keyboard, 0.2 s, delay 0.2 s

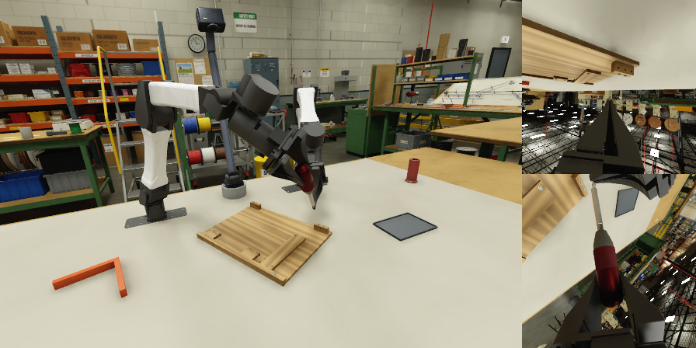R 88 186 509, 79 59 -18, 59 -62 52, 35. L 139 320 626, -16 55 -82, 96 -12 -27, 1. Camera 1161, -2 33 94, 100 5 0

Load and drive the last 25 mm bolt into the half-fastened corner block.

R> x10 L> r2 s2 x1
